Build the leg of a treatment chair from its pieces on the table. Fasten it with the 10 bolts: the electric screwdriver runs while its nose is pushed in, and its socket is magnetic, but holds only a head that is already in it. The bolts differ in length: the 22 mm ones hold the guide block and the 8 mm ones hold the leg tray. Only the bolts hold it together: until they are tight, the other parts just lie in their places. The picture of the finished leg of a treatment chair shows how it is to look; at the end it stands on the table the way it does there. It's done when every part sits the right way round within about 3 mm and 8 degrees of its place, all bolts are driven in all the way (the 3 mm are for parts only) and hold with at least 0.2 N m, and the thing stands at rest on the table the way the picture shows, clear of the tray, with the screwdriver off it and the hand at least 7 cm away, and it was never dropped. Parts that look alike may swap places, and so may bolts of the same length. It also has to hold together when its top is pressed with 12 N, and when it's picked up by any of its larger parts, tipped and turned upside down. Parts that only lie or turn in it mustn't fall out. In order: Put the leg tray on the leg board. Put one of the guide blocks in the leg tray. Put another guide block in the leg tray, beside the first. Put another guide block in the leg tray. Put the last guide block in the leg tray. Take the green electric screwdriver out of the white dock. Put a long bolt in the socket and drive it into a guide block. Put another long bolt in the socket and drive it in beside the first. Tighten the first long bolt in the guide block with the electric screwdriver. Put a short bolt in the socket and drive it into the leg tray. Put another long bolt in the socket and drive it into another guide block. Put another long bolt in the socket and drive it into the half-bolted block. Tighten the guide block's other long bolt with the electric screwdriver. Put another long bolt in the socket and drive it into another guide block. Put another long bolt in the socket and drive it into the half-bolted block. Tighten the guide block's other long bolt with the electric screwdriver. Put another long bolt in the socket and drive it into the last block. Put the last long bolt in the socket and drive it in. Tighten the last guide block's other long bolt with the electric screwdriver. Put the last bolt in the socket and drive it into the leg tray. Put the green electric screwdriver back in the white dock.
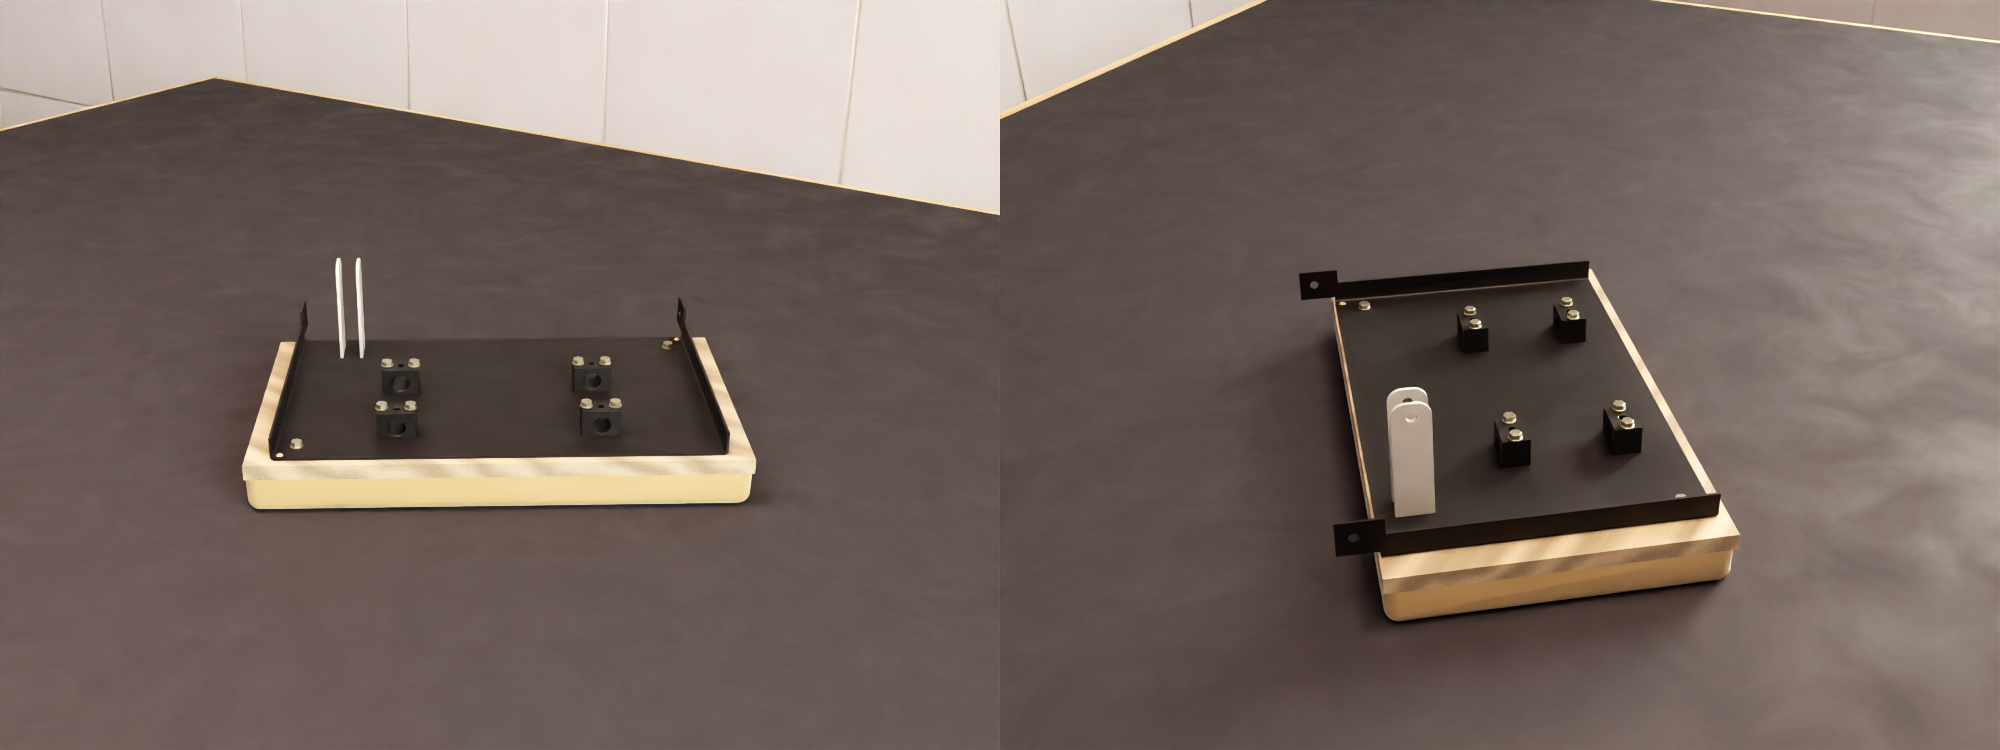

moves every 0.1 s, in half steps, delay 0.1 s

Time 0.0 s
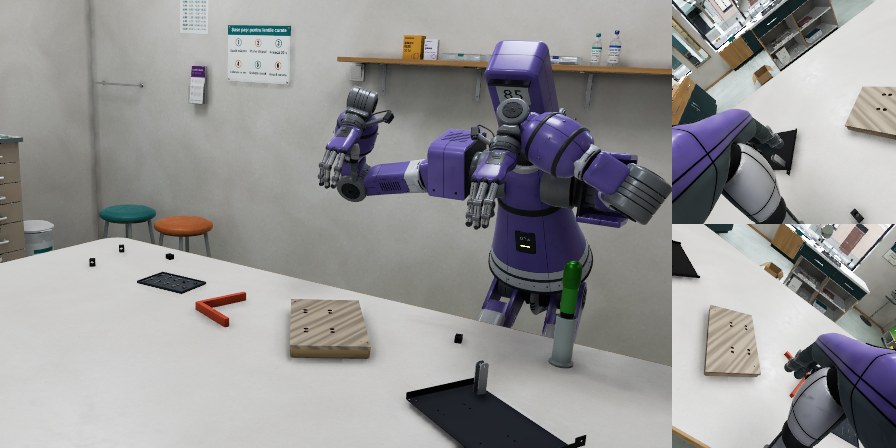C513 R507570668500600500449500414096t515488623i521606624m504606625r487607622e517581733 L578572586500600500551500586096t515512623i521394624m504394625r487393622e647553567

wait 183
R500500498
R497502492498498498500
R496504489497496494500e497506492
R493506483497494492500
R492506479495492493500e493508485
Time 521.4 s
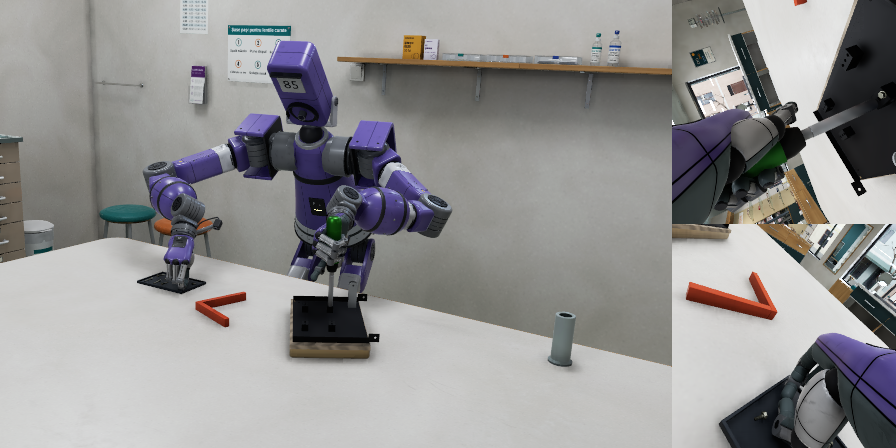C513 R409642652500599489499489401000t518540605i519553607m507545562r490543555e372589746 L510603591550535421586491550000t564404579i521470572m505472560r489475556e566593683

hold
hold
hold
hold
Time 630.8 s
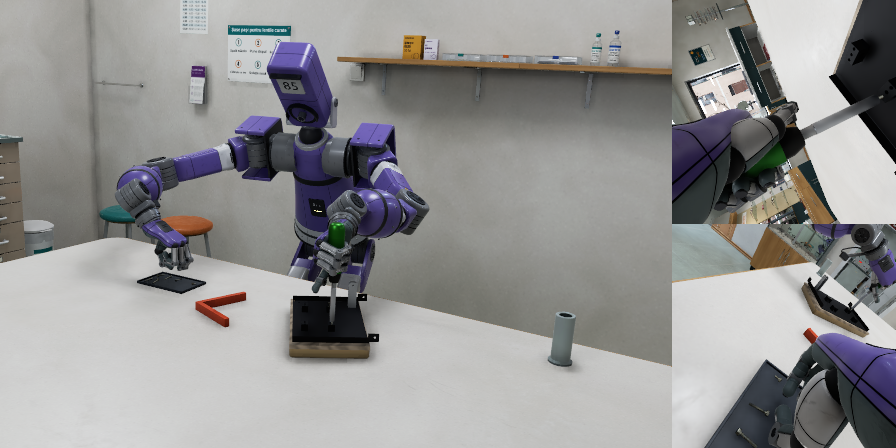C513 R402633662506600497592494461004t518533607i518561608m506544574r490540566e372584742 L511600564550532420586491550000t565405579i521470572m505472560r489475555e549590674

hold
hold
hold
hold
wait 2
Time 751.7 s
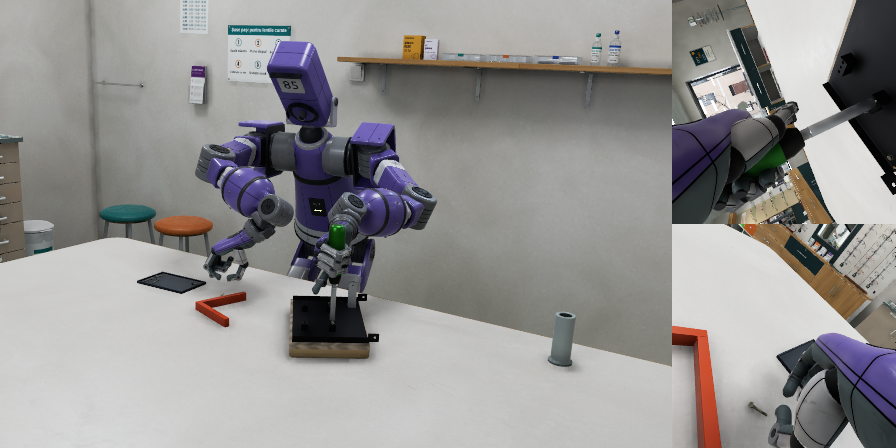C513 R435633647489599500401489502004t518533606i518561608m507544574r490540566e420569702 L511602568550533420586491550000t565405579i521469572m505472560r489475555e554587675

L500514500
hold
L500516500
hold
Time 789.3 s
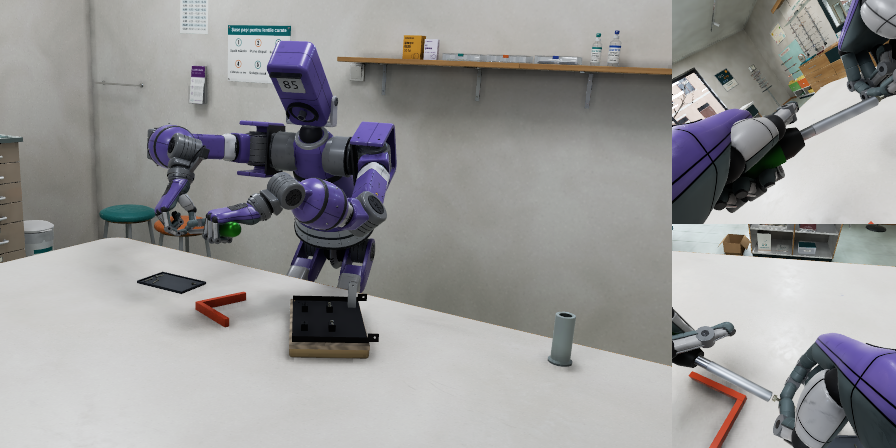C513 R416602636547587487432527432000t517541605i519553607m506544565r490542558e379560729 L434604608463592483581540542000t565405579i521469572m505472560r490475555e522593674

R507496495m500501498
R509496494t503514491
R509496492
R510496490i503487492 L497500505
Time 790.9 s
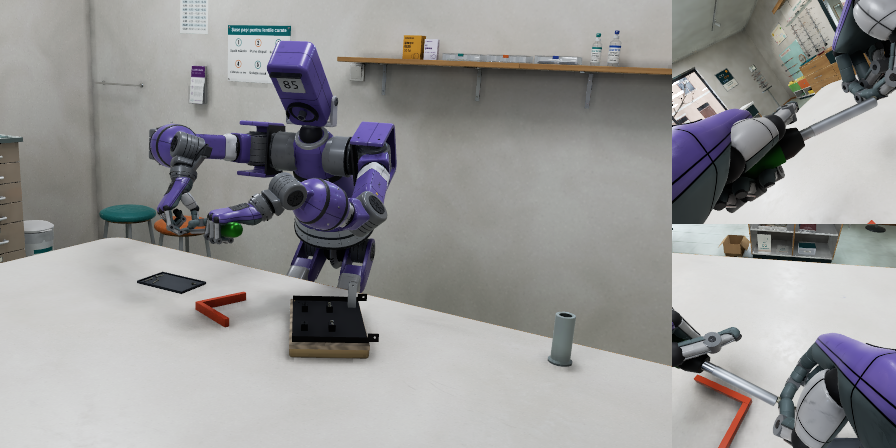C513 R417601635547587487432526432000t517541605i519553607m506545563r490543556e380560728 L434604607463591484581540543000t565405579i521469572m505472560r489475555e522592674

hold
hold
hold
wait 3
Ri502488493
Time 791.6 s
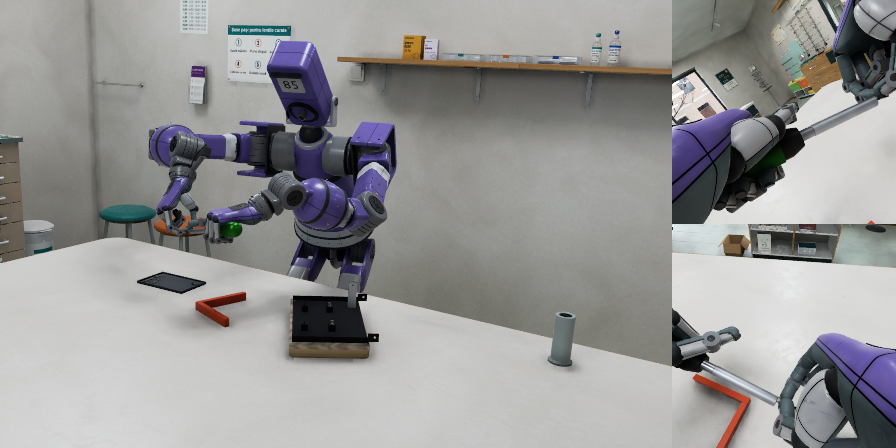C513 R417601635547587487432526432000t517541605i519553607m506545563r490543556e380560728 L434604607463591484581540543000t565405579i521469572m505472560r489475555e522593674

R502500502t503510494i502491495
R499502506t502508496i501494497
R497504509t502506496i500495497
R493506509t502505497i501496498
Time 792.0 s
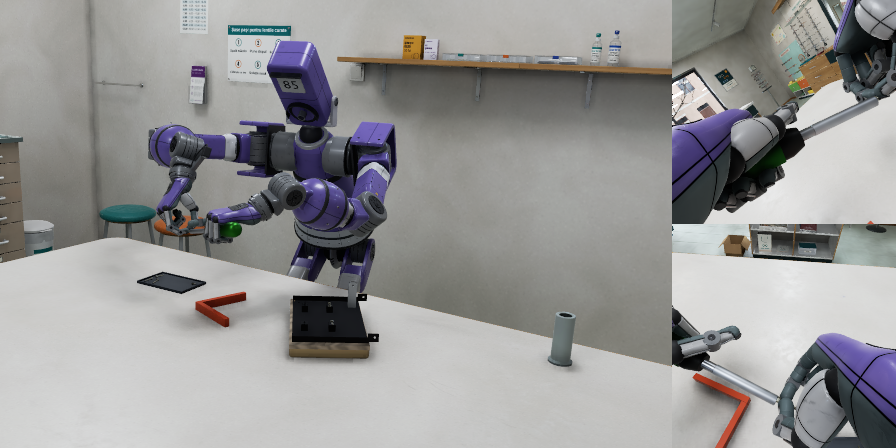C513 R417601636547587487432526432000t517541606i519553608m506545563r490543556e379560729 L434604608463591484581540542000t565405579i521469572m505472560r489475555e522593674

Rt502504497i501497498e495496507
R496502503i500498499
Rt501503498m500500501r500500501
Rm500499502
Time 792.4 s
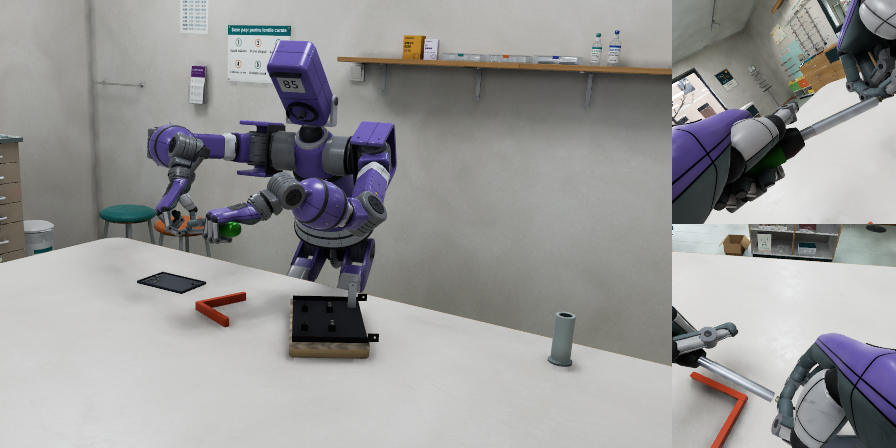C513 R416602637547587487432526432000t518541606i519553608m506545563r490543556e379560730 L434604608463592483581540542000t565405579i521469572m505472560r489475555e522593674

Rr500499502
Rt500502499m500500502r500499502
Ri500499500m500500502r500499502
Rm500500502
Rm500500502r500500501
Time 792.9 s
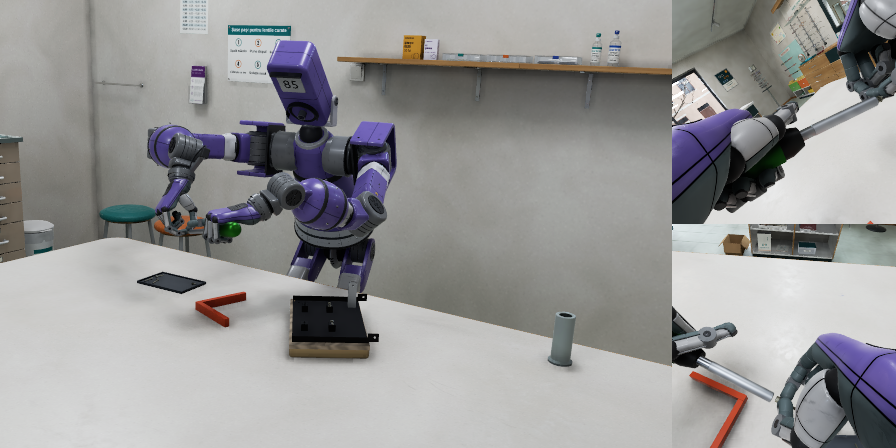C513 R416602637547587487432526432000t518541606i519554608m506544566r490542559e379560730 L434604608463592483581540542000t565405579i521469572m505472560r489475555e522593674

Rr500500501
hold
Rm500500501
Rr500500501
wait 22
R502498500500498500500t501505497i501496498m500500501
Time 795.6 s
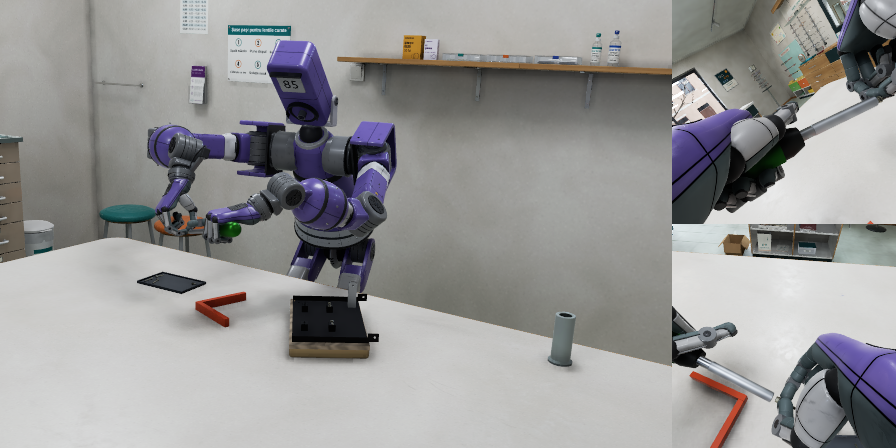C513 R416602637547587487432526432000t518541606i519554608m506544568r490542561e379560730 L434604608463592483581540542000t565405579i521469572m505472560r489475555e522593674

R504496497501490504500t501510494i502492495
R505496495501486506500t502514491i503487492m500500498r500500498
R505494493501490504500t502515490i502487491m500500497
R505494493500496502500m500500497r500501497
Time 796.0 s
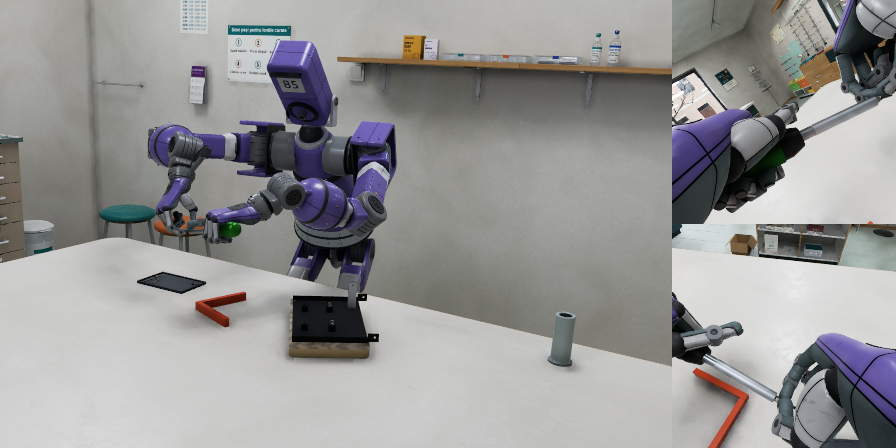C513 R417601636546588490436525427000t518541606i519553608m506544567r490542560e380559728 L434604608463592483581540542000t565405579i521469572m505472560r489475555e522592674

R507494493m500500497
R511494492m500501498r500501498
R512494490m500501498r500501498
R512494490
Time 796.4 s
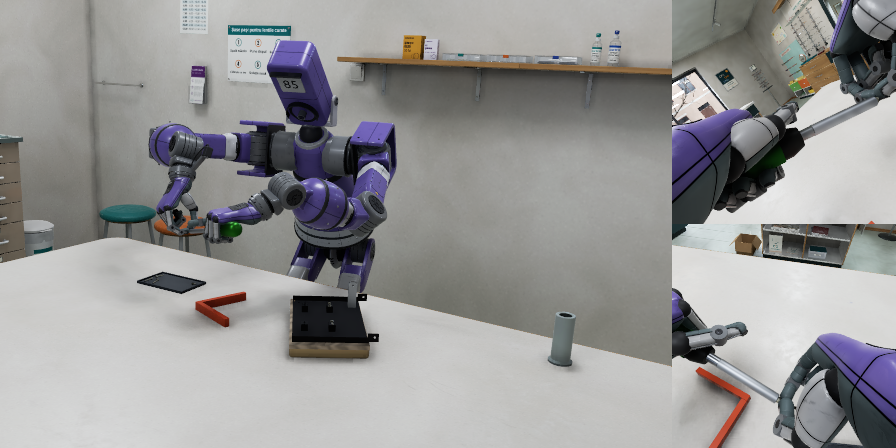C513 R417601635545589491436525427000t517541606i519553608m506544564r490543557e380559727 L434604607463591483581540543000t565405579i521469572m505472560r489475555e522592674

R512496490
R513496492 L495500505498500498500
Ri503487492
L493500507
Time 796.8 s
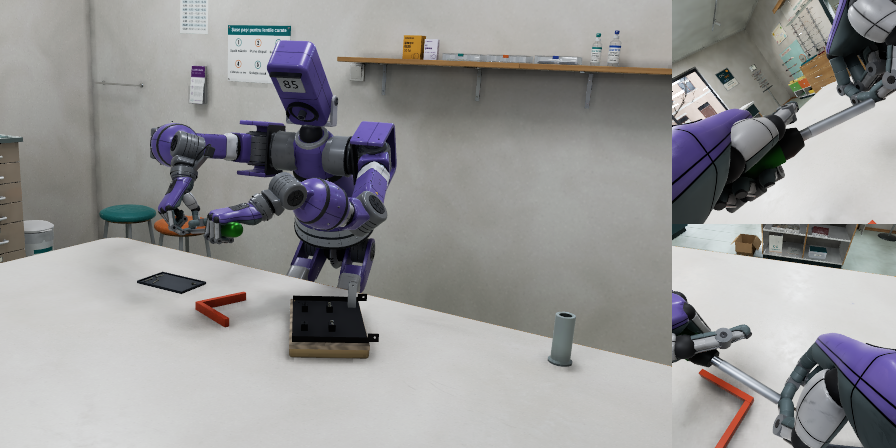C513 R419600634545589491436525427000t517541606i519553608m506545563r490543556e382559726 L435604607463591484581540543000t565405579i521469572m505472560r489475555e522592674

R502498502
R499500504
R495500507
R497502505
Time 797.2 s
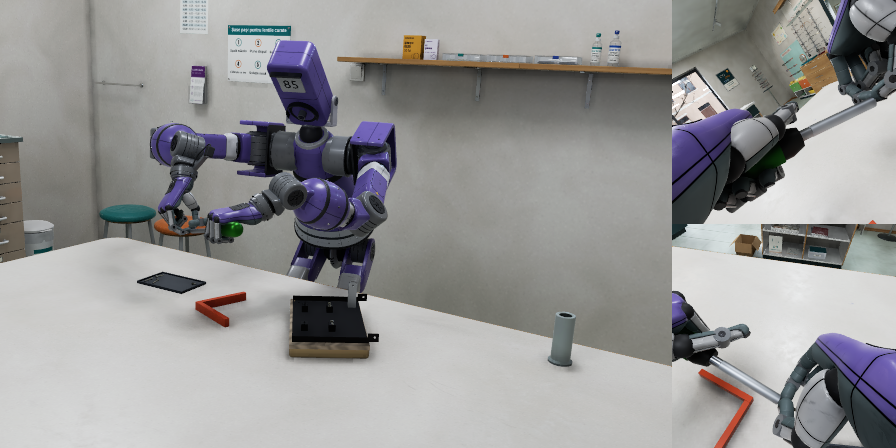C513 R418601635545589491436525427000t517541606i519553608m506545563r490543556e381559727 L434604607463591484581541543000t565405579i521469572m505472560r489475555e522592674

R498500502t503514490i503488492
R500500500t503515489
hold
hold
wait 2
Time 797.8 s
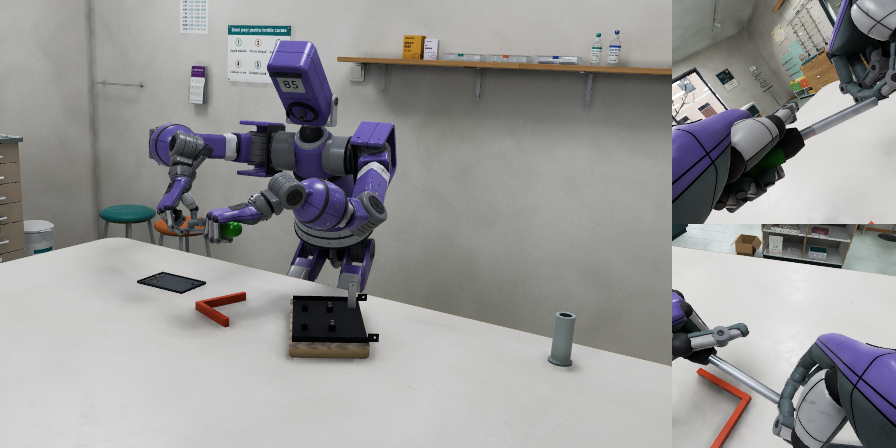C513 R417601635545589491436525427000t517541606i519553608m506545563r490543556e380559727 L434604608463591483581541543000t565405579i521469572m505472560r489475555e522593674

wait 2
R502500500t503514490i503489493
Rt501507496i501495497
Rt500499500i500500501
Ri500501500
Rt500498500i500502500
Rt500497500i500503500
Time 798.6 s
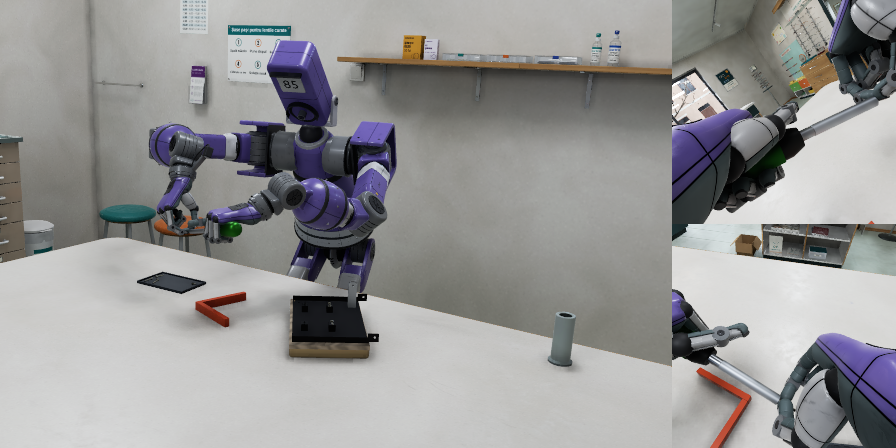C513 R417601635545589491436525427000t517540606i519553608m506545563r490543556e380560727 L434604608463591483581541543000t565405579i521469572m505472560r489475555e522593674

Rt500496500i499505500
Rt500493501i499509500m500499505r500498504
Ri499509500m500498507r500497506
Rt500496500i499504500m500498507r500497507
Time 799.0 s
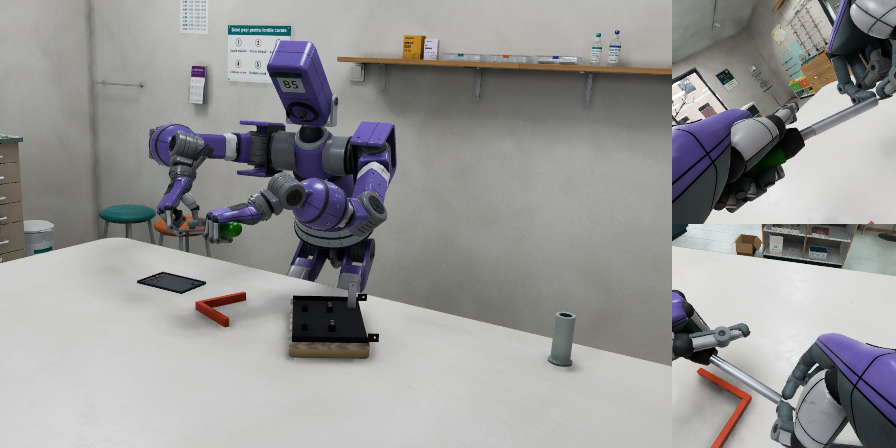C513 R418601635545589491437525427003t517534607i518561608m506544566r490542558e380559727 L434604608463591483581540543000t565405579i521469572m505472560r490475555e522593674

Ri500499500m500500506r500499506
R498500502i500498500m500501504
R495500505m500500502
R493496505m500500502r500500501
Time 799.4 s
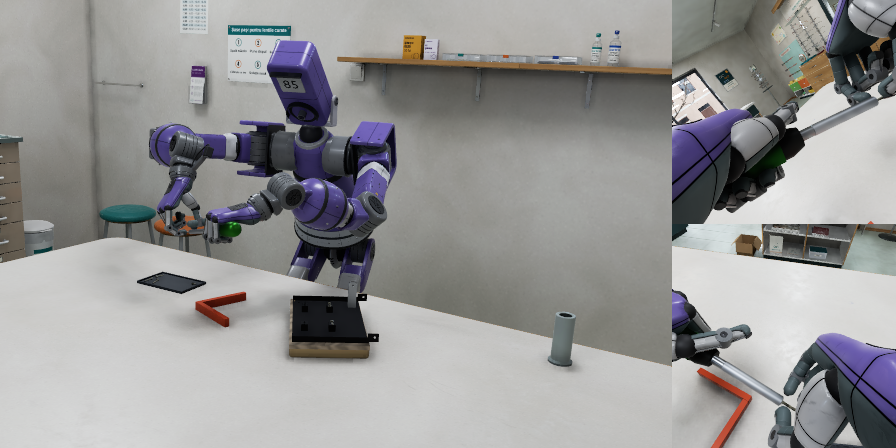C513 R417601635545589491436525427006t517532607i518562608m506543573r490540565e380560728 L434604608463591483581540543000t565405579i521469572m505472560r490475555e522593674

R490488504
R490484502m500501501
R492486501
hold
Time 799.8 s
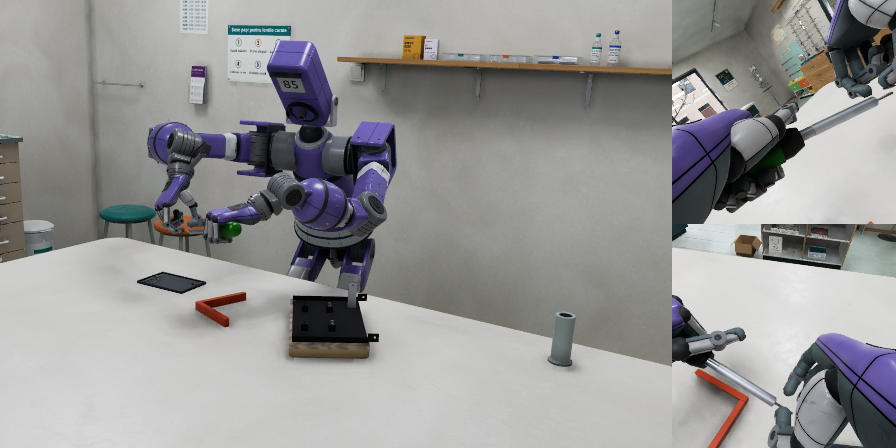C513 R416599636545589491436525427006t517532607i518562608m506543574r490540566e380559728 L434604608463591483581540543000t565405579i521469572m505472560r490475555e522593674

R498496500
hold
hold
hold
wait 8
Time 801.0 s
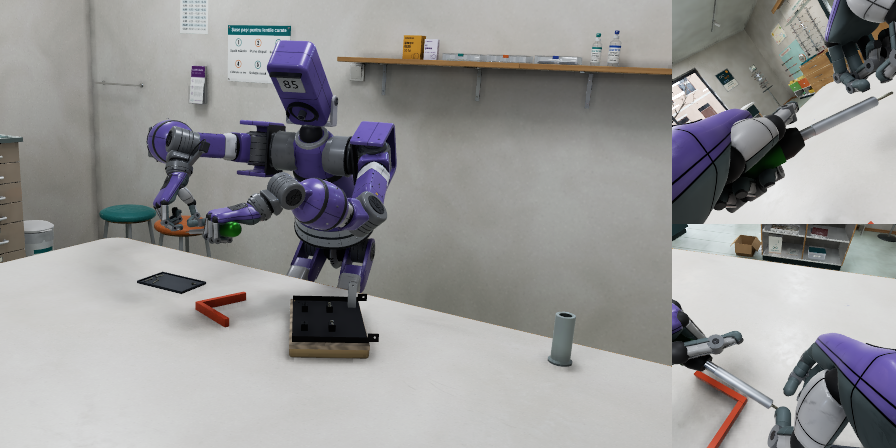C513 R415598636545589491436525427006t517532607i518562608m506544574r490540566e380559729 L434604608463591483581540543000t565405579i521469572m505472560r490475555e522593674

hold
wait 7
R498498502500496500500 L504496497
R495498505500488502500t500501500i500499500 L507494495
R489500506499474506500t500502499i500498499e495496507 L516480487498498498500
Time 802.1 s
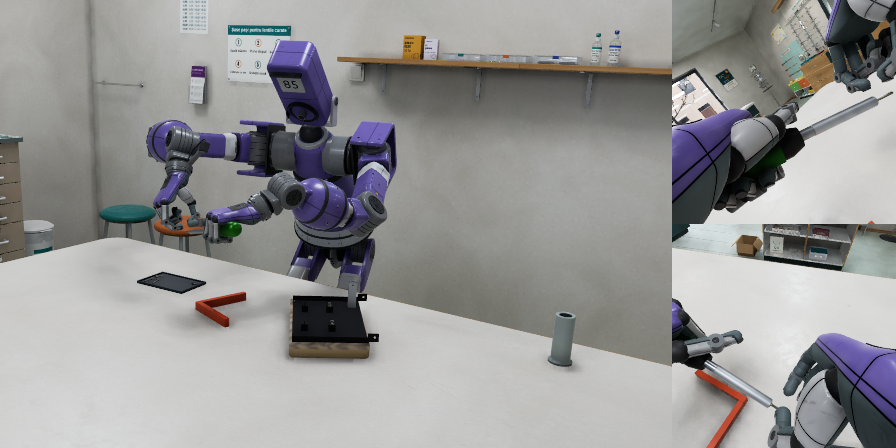C513 R415598637545589492439525425006t517532607i518562608m506544574r490540566e379559729 L434603607463591483581540543000t565405579i521469572m505472560r490475555e522592674

R483504509500456510500t501504498i501496498m500500498r500500498 L526464483495498495500e510476490
R480508514500442514500t501506498i501495498m500500497r500500497 L539442479488496488500
R475516519499434516500m500500497r500500497e491514508 L553434477483494481500
R475510519494432515500t499498502i499502502m500500499r500500499 L565422475474494476500
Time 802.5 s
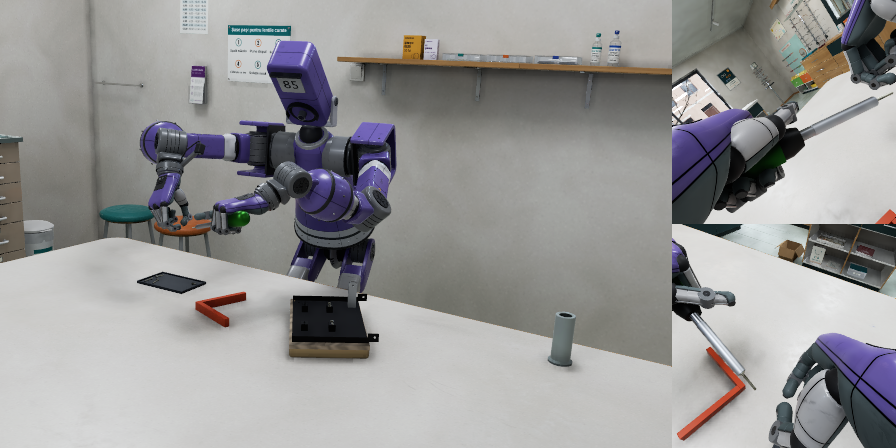C513 R411599639538592506463521409000t518536605i519558606m506544572r490540563e378560730 L440596603469592477582538542000t565405579i521469572m505472560r490475555e524589672

R471518523494430515500t499496502m500500502r500500503 L579434476471492471500
R472522525492428515500 L587444477468490465500
R470524525490428514500i500501500m500500502 L591450476465490463500
R470526525488430512500 L586464481467490463500
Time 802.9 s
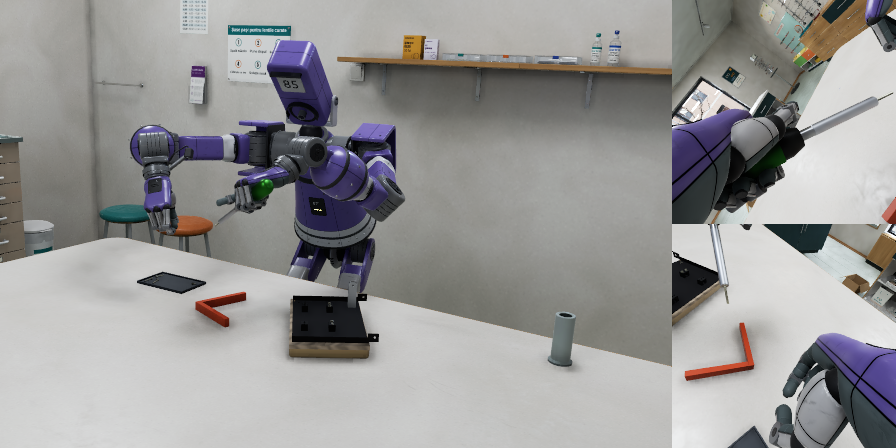C513 R404604645520596517515514402003t517534607i518561608m507543573r490540566e376564733 L460582597493588452588528539000t565405579i521469572m505472560r490475555e535579670

R470528525488430510500m500500501e493518507 L582474484467490463500
R468530526487430508500 L573488490469490463500e547492504
R468532526485430509500 L568498493471490462500
R468540526483430505500 L564504493471490462500
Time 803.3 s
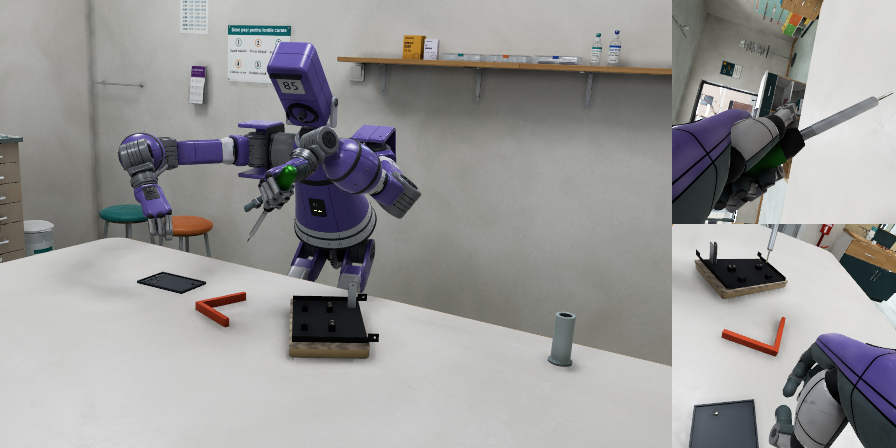C513 R397610650506599514559508420004t517533607i518561608m507543574r490540566e375569734 L477578593518572434590514540000t566405579i521469572m505472560r490475555e545578671

R470550527485430505500 L560518494471490462500
R472558527486434502500 L554526495474490464500
R474568527486436500500 L548534498476490464500
R477576522488448500500 L542544497478490465500
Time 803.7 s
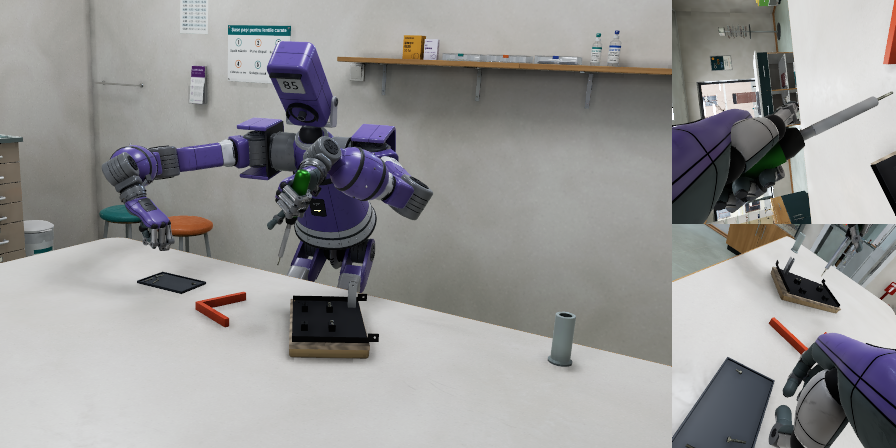C513 R391622655500600504589502455004t517533607i518561608m507543574r490540566e376576733 L489582591540550423589499545000t566405579i521469572m505472560r490475555e552581673

R484570515492464499500 L534550496480492469500
R489556508496480499500 L528552497486494476500
R494534501 L518546499491498485500
R498514498 L510532500495498495500
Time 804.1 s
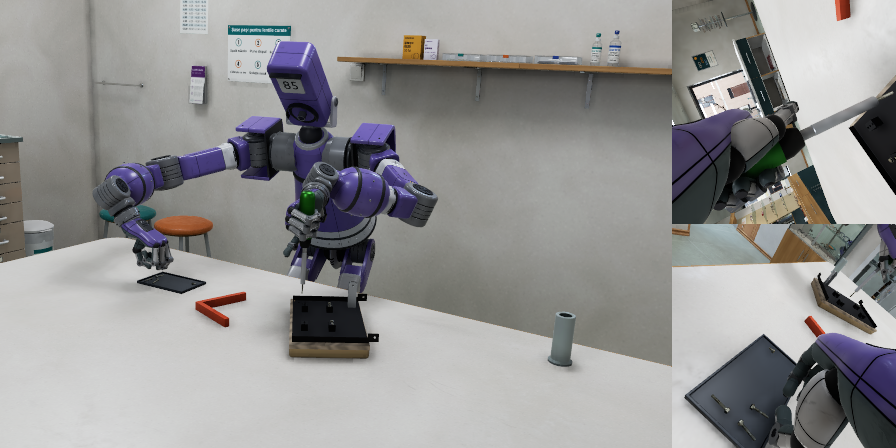C513 R389633657501600500596499471004t517533607i518561608m507543574r490540566e378581732 L495591590550534420586490549000t566405579i521469572m505472560r490475555e555585675

R500504500500500502500 L504520501
L502510500
L500502500
L500500500502500502500
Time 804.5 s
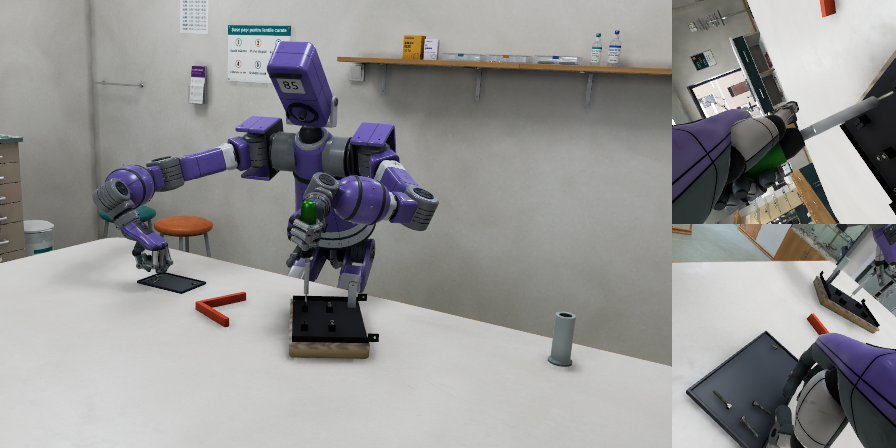C513 R389634657500600500596500471004t517533607i518561608m507543574r490540566e379582731 L496595590551532420586490550000t566405579i521469572m505472560r490475555e556588676

R500500500
hold
hold
hold
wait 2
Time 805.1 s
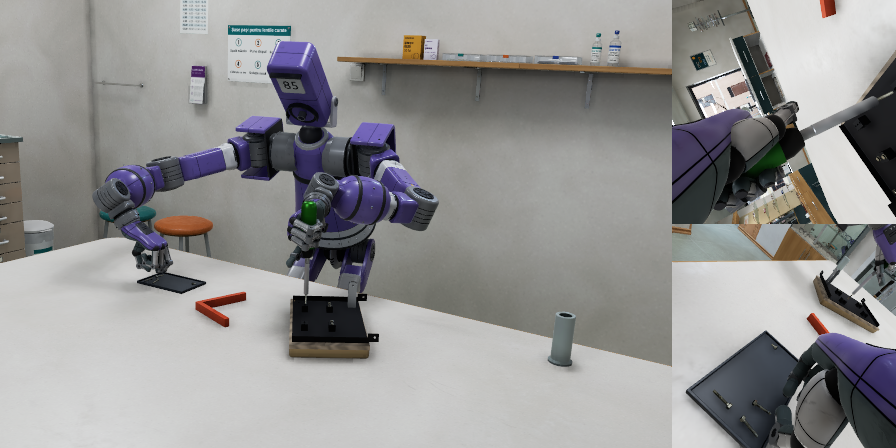C513 R389634657500600500596500471004t517533607i518561608m507543574r490540566e379582731 L496595590550533420586490550000t566405579i521469572m505472560r490475555e556588676

hold
hold
hold
hold
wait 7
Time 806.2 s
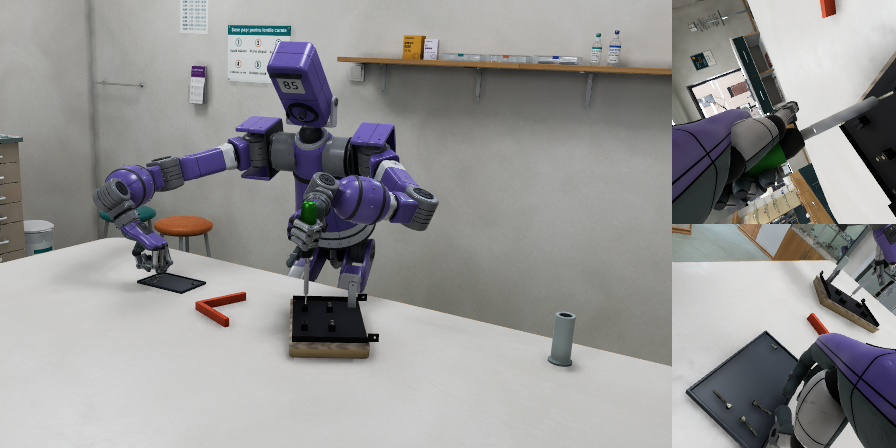C513 R389634657500600500596500471004t517533607i518561608m507543574r490540566e379582731 L496595590550533420586490550000t566405579i521469572m505472560r490475555e556588676

hold
hold
hold
hold
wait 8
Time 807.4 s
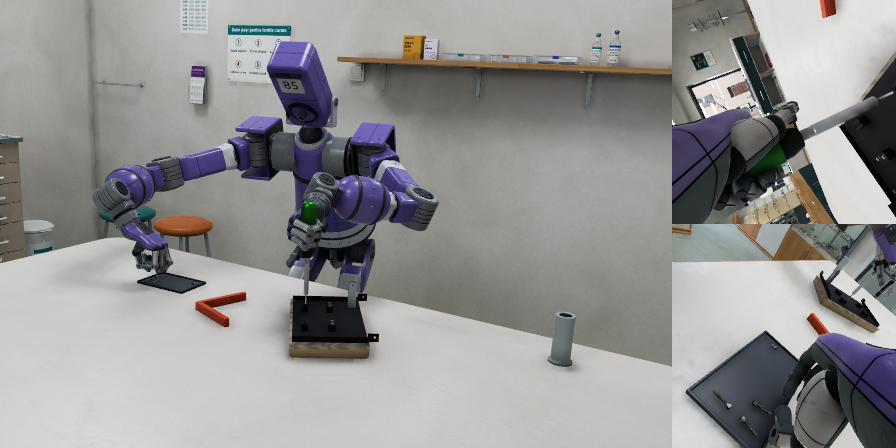C513 R389634657500600500596500471004t517533607i518561608m507543574r490540566e379582731 L496595590550533420586490550000t566405579i521469572m505472560r490475555e556588676

hold
hold
hold
hold
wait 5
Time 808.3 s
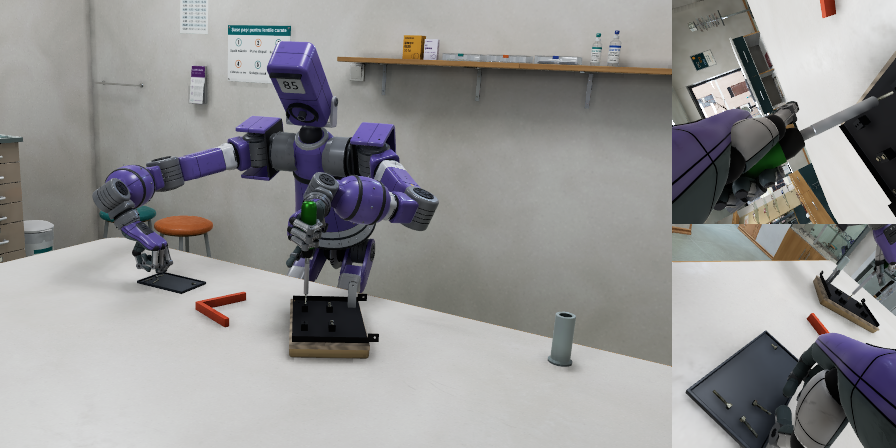C513 R389634657500600500596500471004t517533607i518561608m507543574r490540566e379582731 L496595590550533420586490550000t566405579i521469572m505472560r490475555e556588676

hold
hold
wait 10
L500500502
L499504504
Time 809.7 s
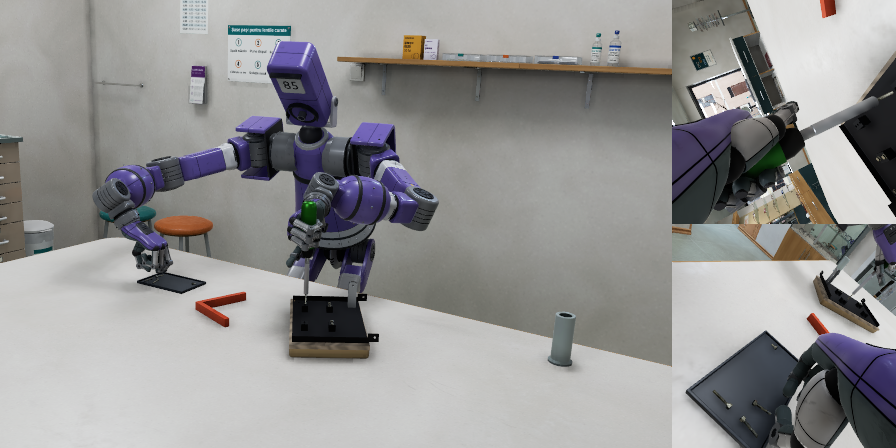C513 R389634657500600500596500471004t517533607i518561608m507543574r490540566e379582731 L496595590550533420586490550000t566405579i521469572m505472560r490475555e556588676

L499506504
L498508502
L500508500
L500508500
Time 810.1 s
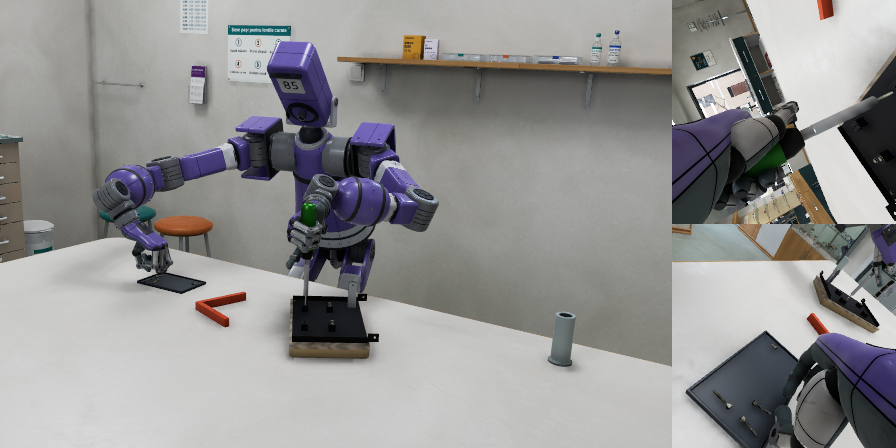C513 R389634657500600500596500471004t517533607i518561608m507543574r490540566e379582731 L496596591550533420586490550000t566405579i521469572m505472560r490475555e556588676

L500508500
L500510502
L500510502
L500508500e502496502
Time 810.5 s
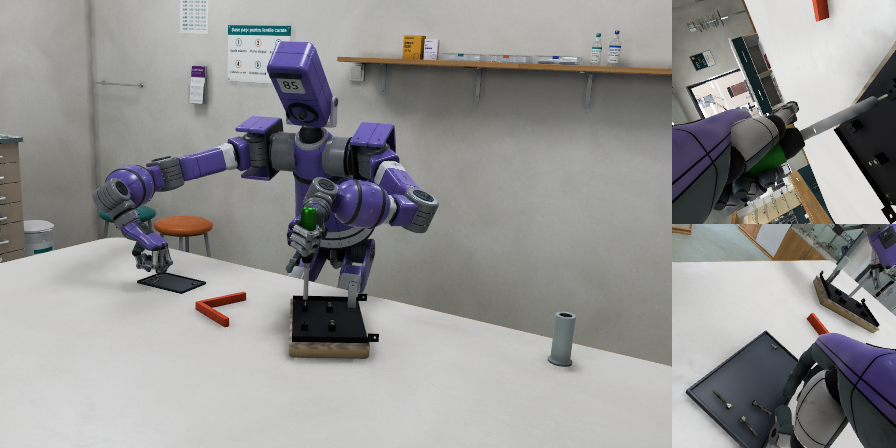C513 R389634657500600500596500471004t517533607i518561608m507543574r490540566e379582731 L496599591550533420586490550000t566405579i521469572m505472560r490475555e556589677

L500506500
L500506500
hold
hold
